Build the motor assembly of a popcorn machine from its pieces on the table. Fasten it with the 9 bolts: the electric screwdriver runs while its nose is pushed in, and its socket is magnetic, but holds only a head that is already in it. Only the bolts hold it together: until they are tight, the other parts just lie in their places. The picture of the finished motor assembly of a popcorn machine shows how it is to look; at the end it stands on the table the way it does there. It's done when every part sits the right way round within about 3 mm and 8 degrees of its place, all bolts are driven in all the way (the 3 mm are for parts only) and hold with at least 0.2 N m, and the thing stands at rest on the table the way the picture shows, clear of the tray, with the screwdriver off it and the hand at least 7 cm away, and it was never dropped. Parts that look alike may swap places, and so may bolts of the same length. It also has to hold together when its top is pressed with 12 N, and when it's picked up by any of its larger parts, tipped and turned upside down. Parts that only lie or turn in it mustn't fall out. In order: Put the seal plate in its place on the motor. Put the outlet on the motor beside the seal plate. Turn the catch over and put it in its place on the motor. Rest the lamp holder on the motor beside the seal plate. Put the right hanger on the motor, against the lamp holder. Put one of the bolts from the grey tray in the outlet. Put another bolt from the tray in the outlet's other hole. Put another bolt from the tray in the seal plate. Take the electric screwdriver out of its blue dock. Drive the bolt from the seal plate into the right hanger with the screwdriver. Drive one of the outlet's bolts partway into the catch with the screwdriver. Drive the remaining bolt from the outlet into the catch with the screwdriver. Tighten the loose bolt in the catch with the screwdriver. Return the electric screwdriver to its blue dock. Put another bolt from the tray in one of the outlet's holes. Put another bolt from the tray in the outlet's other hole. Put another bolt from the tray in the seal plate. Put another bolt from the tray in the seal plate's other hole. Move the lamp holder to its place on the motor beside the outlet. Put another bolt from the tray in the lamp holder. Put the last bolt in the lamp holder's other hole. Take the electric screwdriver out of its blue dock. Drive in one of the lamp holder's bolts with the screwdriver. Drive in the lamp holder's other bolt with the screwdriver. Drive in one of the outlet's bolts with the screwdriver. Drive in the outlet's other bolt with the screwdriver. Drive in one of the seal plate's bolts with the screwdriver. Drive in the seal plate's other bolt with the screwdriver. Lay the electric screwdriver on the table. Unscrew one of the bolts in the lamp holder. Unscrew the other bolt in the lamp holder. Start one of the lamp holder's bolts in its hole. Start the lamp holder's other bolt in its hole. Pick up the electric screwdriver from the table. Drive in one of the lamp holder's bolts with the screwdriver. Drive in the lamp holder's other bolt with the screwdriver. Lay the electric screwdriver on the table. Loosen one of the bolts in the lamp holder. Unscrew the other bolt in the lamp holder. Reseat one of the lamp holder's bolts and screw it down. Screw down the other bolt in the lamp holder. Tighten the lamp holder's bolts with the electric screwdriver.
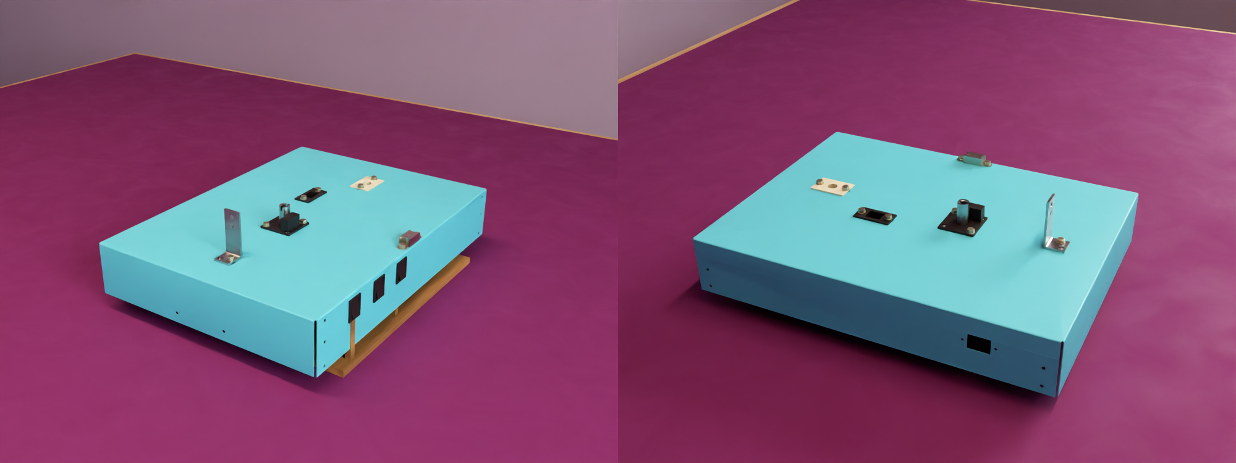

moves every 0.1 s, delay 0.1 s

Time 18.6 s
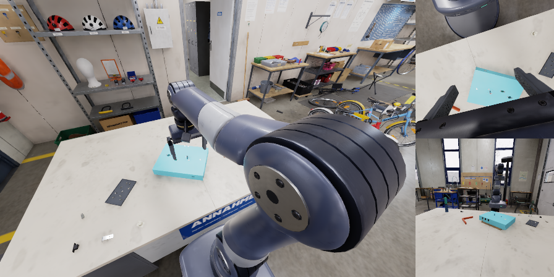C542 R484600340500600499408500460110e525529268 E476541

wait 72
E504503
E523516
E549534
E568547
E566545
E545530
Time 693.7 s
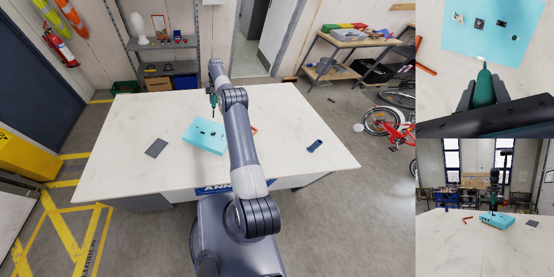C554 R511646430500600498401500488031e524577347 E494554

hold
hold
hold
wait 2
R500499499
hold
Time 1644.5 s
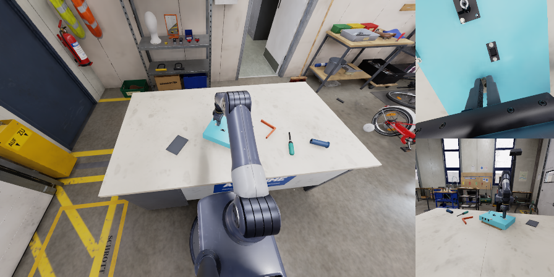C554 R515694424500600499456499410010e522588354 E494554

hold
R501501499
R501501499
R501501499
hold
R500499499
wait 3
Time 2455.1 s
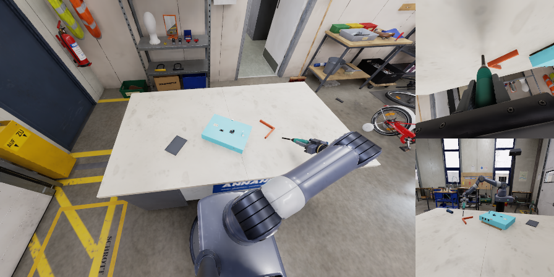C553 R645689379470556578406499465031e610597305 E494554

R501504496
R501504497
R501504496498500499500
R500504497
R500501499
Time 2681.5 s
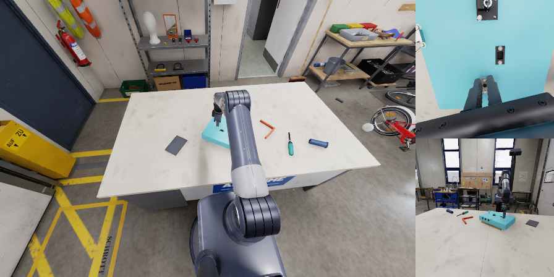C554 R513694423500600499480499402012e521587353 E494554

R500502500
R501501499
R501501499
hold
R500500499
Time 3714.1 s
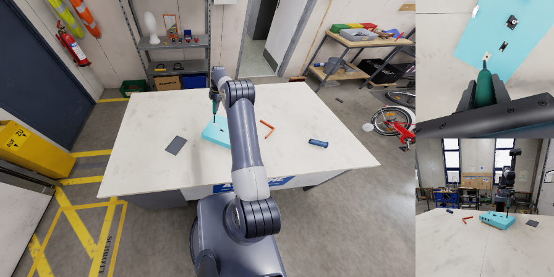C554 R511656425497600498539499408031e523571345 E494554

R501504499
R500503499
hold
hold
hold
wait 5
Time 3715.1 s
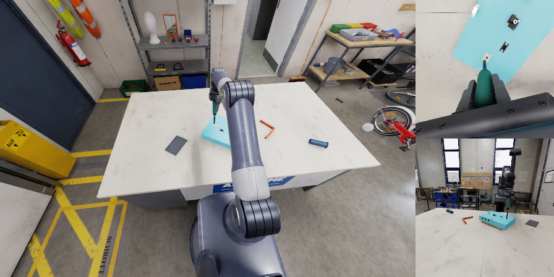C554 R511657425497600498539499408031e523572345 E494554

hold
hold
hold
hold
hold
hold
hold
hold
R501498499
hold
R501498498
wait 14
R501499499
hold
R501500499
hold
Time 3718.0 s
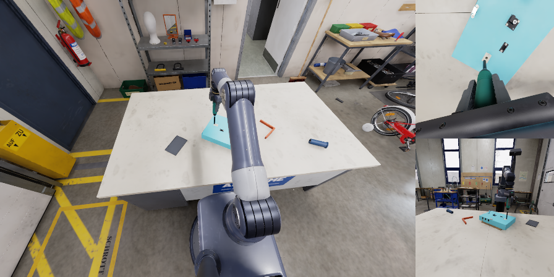C554 R511658424497600498539500408031e523572345 E494554

hold
R500499499
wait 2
R501499499
R501500499
hold
R501498499
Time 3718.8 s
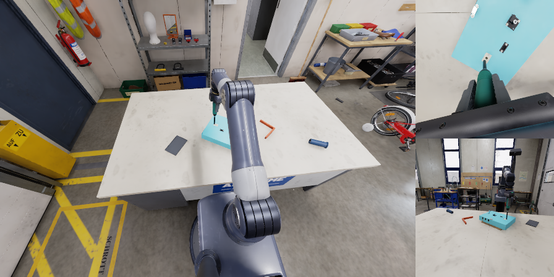C554 R508660426497600498539499408031e520574347 E494554

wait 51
R500499498
hold
hold
R500499499
R500500499
hold
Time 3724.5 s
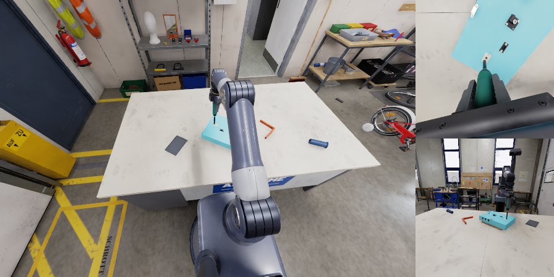C554 R508660426497600498539499408031e520573347 E494554

R501498499
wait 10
R500499499
hold
hold
hold
hold
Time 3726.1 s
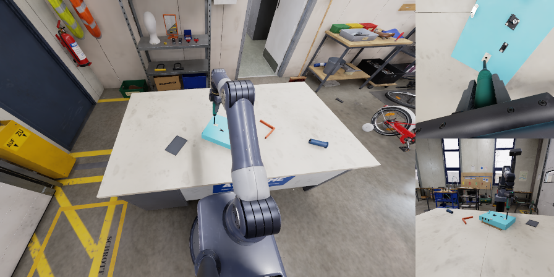C554 R507660426497600498539500408031e520573347 E494554

hold
hold
R501500500
R501502500
R500504500
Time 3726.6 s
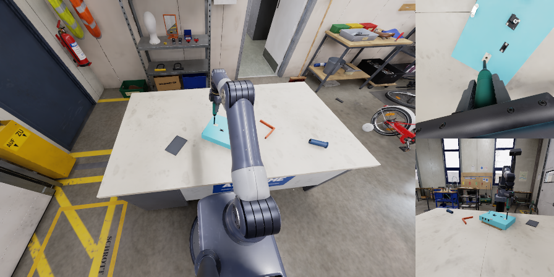C554 R507660426497600498539499408031e520574347 E494554

R500505499
hold
hold
R501503499
hold
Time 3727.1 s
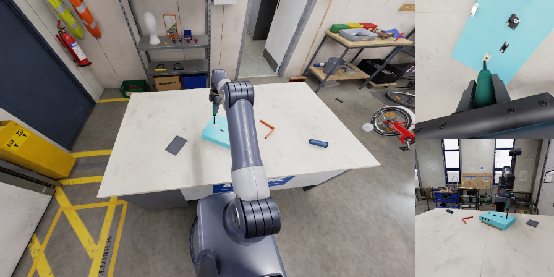C554 R507661427497600498539499408031e520574348 E494554

hold
R500504499
hold
hold
hold
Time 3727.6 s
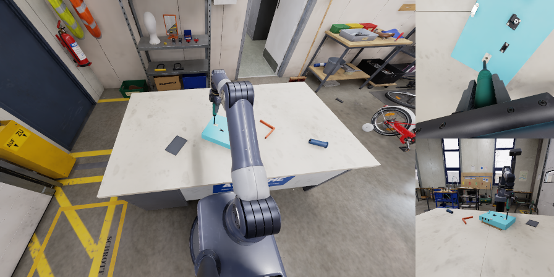C554 R507661427497600498540499408031e520575348 E494554

R501504499500502500500
hold
hold
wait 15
R500502499
R501498498
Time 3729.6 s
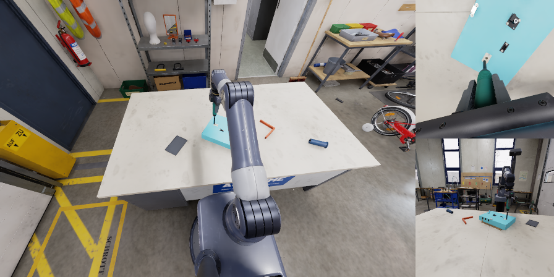C554 R507661427497600498538499408031e520575348 E494554

R501492498
R501487498
R499481498
R496482498
R495488499
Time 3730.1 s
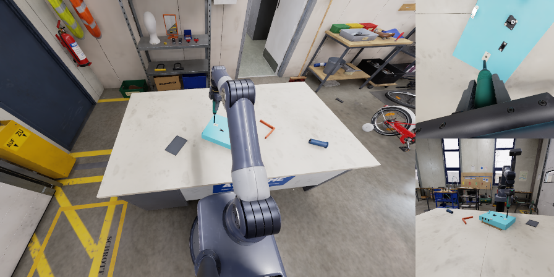C554 R507655426497600498538499408031e519572346 E494554

R498494499
hold
hold
hold
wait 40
R501494499
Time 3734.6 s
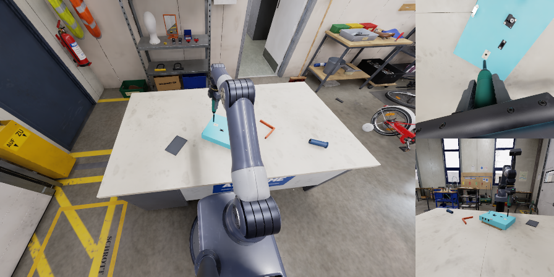C554 R510652424497600498538499408031e523570344 E494554

R501486499500499500500
R502483498500494500500
R506489496500485500500
R509497495500479501500
R510501494500477501500
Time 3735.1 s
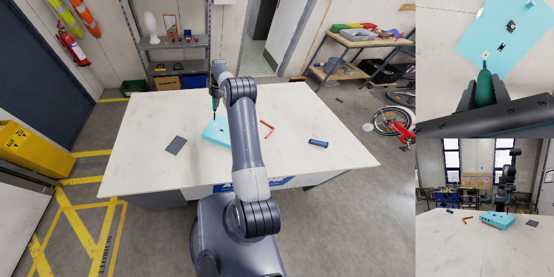C554 R508649425497600497556499417031e520569345 E494554

R509502495500477500500
R508503494500477500500
R507505495500480500500
R505507496500486500500
R503507498500492500500
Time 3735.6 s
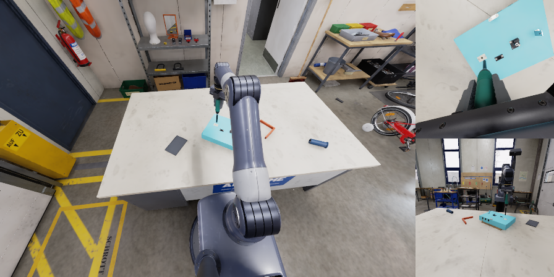C554 R512652423498600496583500444031e522568344 E494554

R502504498
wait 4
R500498499
hold
hold
hold
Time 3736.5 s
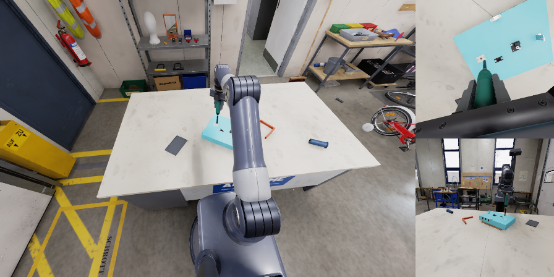C554 R512653423498600496584499446031e522568344 E494554

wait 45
R501500500
R501502501
R502503501
R502503500
R501504500
R501505501
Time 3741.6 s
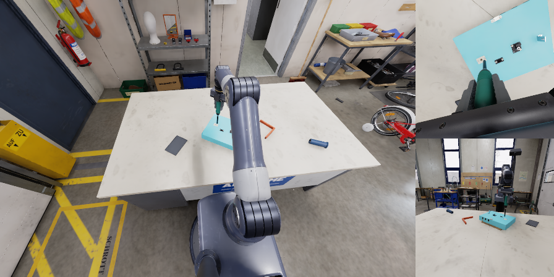C554 R516654421498600496584499446031e526568343 E494554

R501504501
R502504500
R502504500
R501503500
hold
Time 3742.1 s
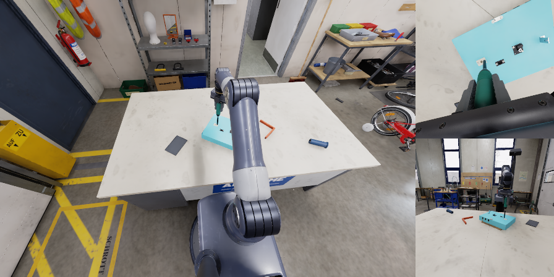C554 R513659424498600496584499446031e522572346 E494554

hold
hold
R501499499
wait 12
R501498498
R501499497
hold
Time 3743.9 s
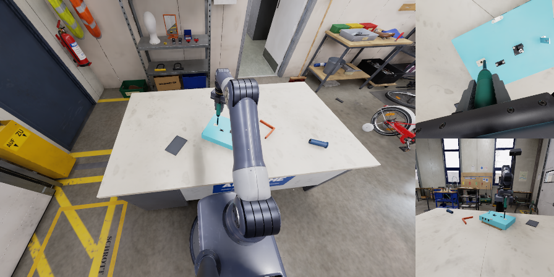C554 R517658422498600496584500446031e526570344 E494554

R501498499
hold
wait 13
R501499499
R501500499
hold
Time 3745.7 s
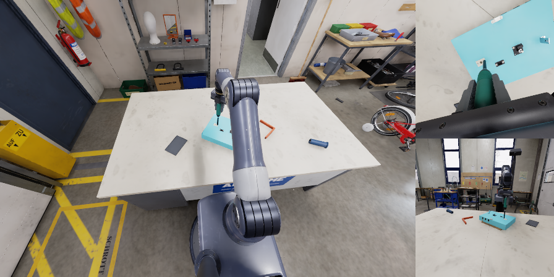C554 R513660424498600496584499446031e522572346 E494554

R500500499
R500500499
R500500499
hold
R500499499
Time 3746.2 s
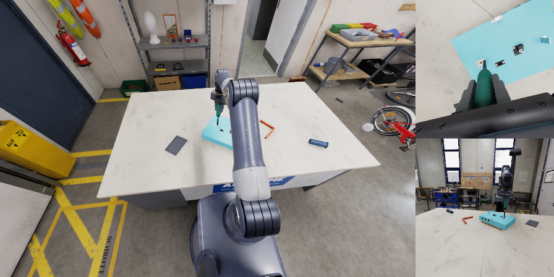C554 R513660424498600496584499446031e522572347 E494554

R500500499
hold
hold
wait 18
R500500499
R500502499
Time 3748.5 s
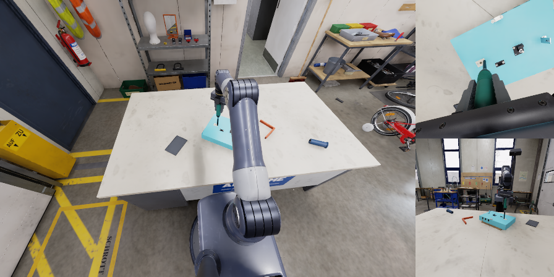C554 R517659422498600496584499446031e526570345 E494554

R500504499
R500505499
hold
R500503499501500501500
hold
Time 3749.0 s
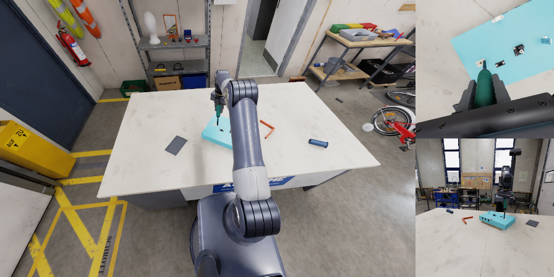C554 R513661424498600496585499447031e522572347 E494554

hold
R500504499
hold
hold
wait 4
R500504500
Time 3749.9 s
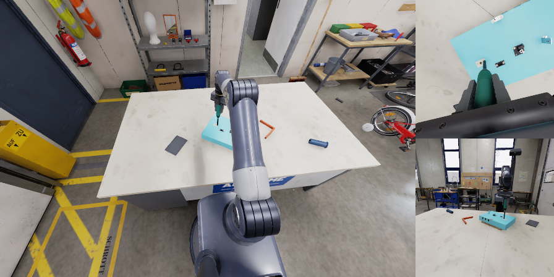C554 R513661424498600496584499446031e522572347 E494554

hold
hold
hold
hold
hold
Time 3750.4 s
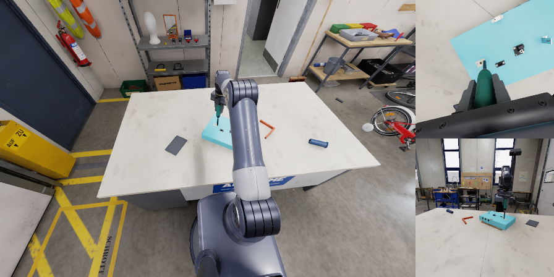C554 R513662424498600496584499446031e522573347 E494554

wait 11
R500501499
R500497499
R500493499
R499488499
R498481497
R496480494
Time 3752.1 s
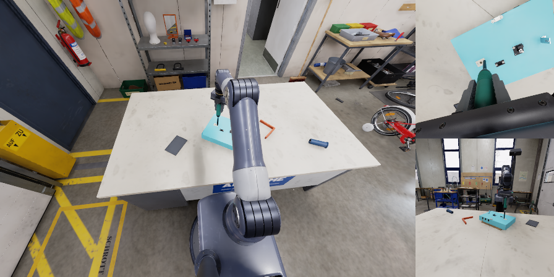C554 R517657422498600497584500446031e526569344 E494554

R496486495
hold
R501498499
hold
hold
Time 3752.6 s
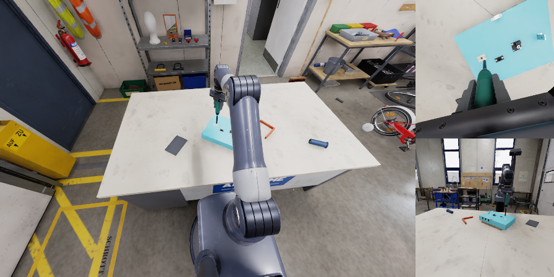C554 R512654423498600497584500446031e522568344 E494554

hold
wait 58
R501491499
R501481499
R506477498499504501500
R514481495498511504500
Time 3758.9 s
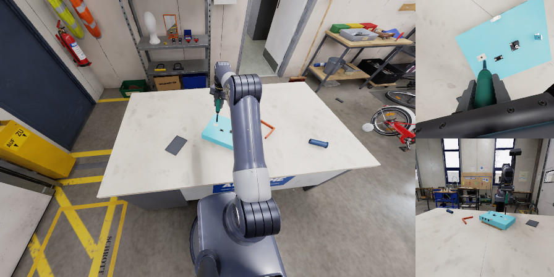C554 R515647420498600497584500446031e526565341 E494554

R521490492498519507500
R526499490497524509500
R526504490496525509500
R525505490496525509500
R523505490496526509500
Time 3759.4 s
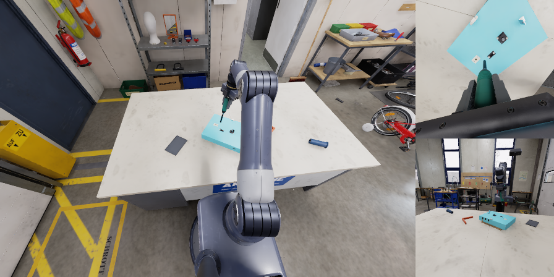C554 R525647418480598495552507415031e533562340 E494554

R523503490495526509500
R522503491495526509500
R522504491495526510500
R521505491494525510500
R520504492494525509500
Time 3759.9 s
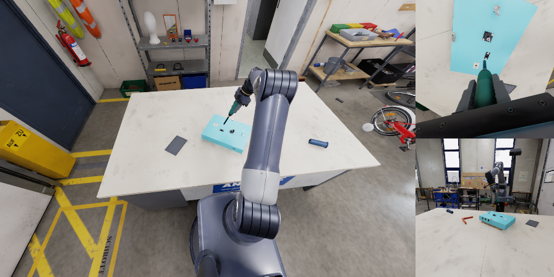C554 R537650414461592501503502400031e544560338 E494554

R519504492494525509500
R519504492494525510500
R519505494493524510500
R519505496493525510500
R519504496493525510500
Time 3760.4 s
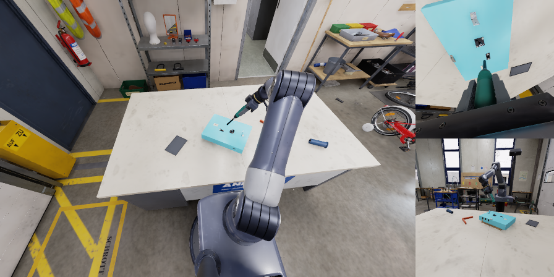C554 R546653411449585510461487409031e552560335 E494554

R518503495492524511500
R518503495492524511500
R517504495492524511500
R517504495493524511500
R519505495492524512500
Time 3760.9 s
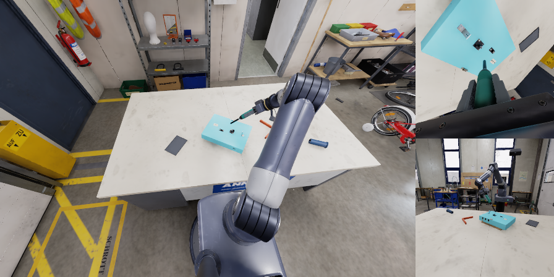C554 R559658405440575526427462443031e564562328 E494554

R519504494492523512500
R519504494492524512500
R518503495492523512500
R518505495492523513500
R518505495492523514500
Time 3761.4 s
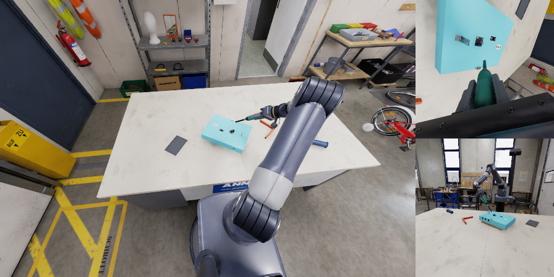C554 R569661403438566543423438486031e571564325 E494554

R518504496492523514500
R519503496492523514500
R519503495492522514500
R519503495493522514500
R519503495493522515500
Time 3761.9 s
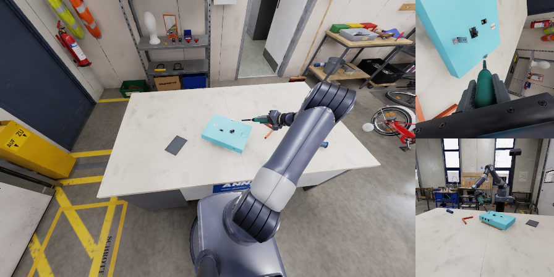C554 R580663401444558559446420527031e578565322 E494554

R519503494493521515500
R520504494493522515500
R521505494493522516500
R520506494493521516500
R521507494494521516500
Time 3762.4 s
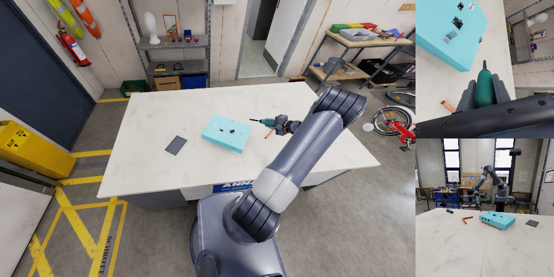C554 R590666399454553571483416551031e582567320 E494554

R521506494495522517500
R522506494495522517500
R522506494495521517500
R522506493496521517500
R523505492496521517500
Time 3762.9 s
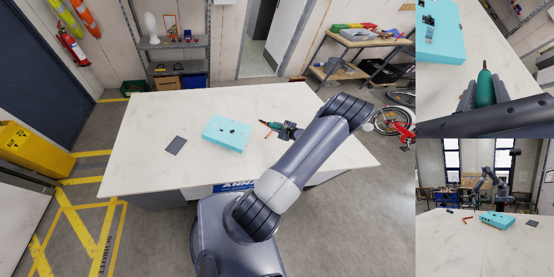C554 R603671395471548583538426556031e588570317 E494554

R524505492496520517500
R525507491497521518500
R524508492498521517500
R524509492498521518500
R525508492499521518500
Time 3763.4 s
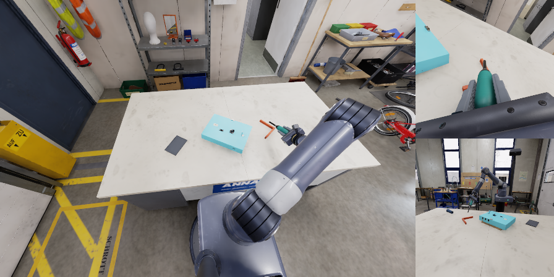C554 R616675392488547588575447539031e592572315 E494554

R526508493500522517500
R526509492501521517500
R529511491501521518500
R530513490502521518500
R531514489503521517500
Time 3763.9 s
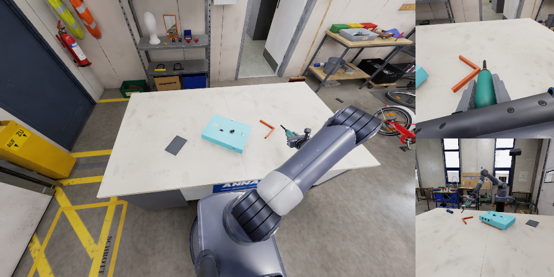C553 R633682387510546589598482499031e598579313 E494554

R527516490503519515500
R521518493502515512500
R512520495501509507500
R504517497501504502500
R500511499
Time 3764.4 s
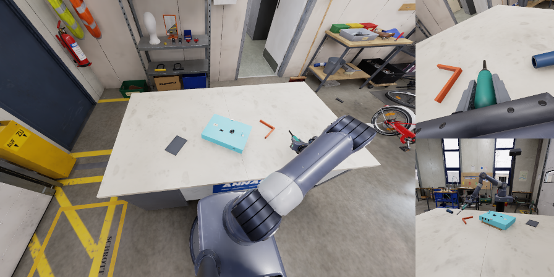C553 R643692384521546586597501476031e602587313 E494554

hold
hold
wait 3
R500499499
hold
R499500499
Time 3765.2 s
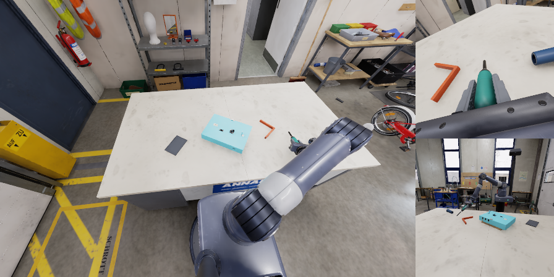C553 R643694384522546586597500475031e602589313 E494554

R499501500
R500503500
R500503500
R500502499
R499501499
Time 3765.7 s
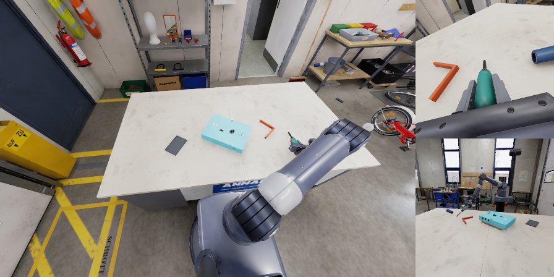C554 R643696384522546586597500475031e603591314 E494554

hold
R499501499
R499501499
R499501499
R499501498
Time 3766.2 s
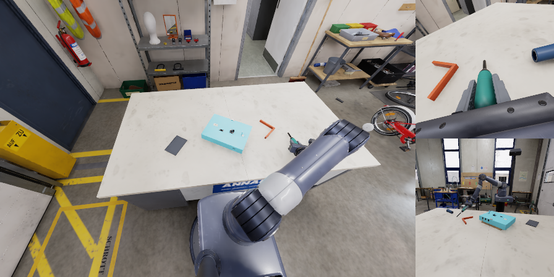C553 R643697384522546586597500475031e603592314 E494554

R499501498
R499501499
R499502500
R499498500
R499498499
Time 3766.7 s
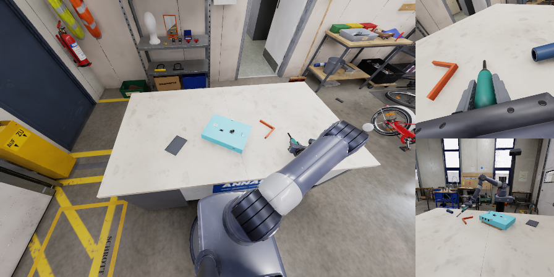C553 R643698384522544587597500475031e604593314 E494554

hold
hold
hold
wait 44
R499499500500500500508
hold
